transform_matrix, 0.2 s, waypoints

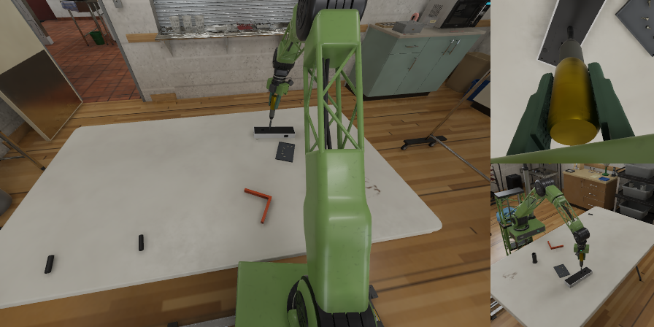R 948 74 194, -7 10 -99, -74 -67 -1, 34. Base. Head 2 48. Camera 19 197 747, 67 2 -74, 3 -100 0
matrix: 0.669 -0.740 -0.073 0.948 -0.734 -0.672 0.099 0.074 -0.122 -0.013 -0.992 0.194; gripper: 0.034
base: 0.000 0.000 0.000
head: 0.034 0.836

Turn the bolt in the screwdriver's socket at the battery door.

matrix: 0.669 -0.740 -0.072 0.948 -0.733 -0.673 0.099 0.074 -0.122 -0.013 -0.992 0.195; gripper: 0.000
